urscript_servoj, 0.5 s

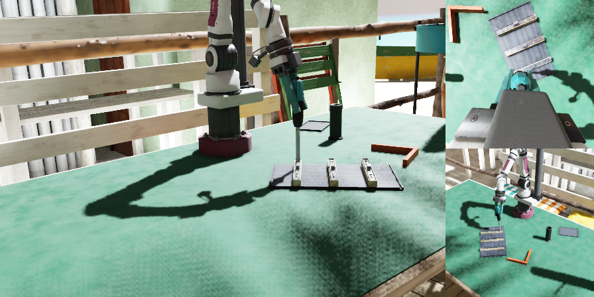R joints 5 1 137 13 29 -45, 323 7 174, 32 12 -94, 28 -96 -3, 27. Camera 1165 -850 396, -78 56 -26, 60 80 -5
servoj([0.0923, 0.0154, 2.3877, 0.2237, 0.5092, -0.7894])
rq_move(169)

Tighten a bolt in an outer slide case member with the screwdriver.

servoj([0.2803, 0.2442, 2.1067, 0.2504, 0.8683, -1.0873])
rq_move(254)
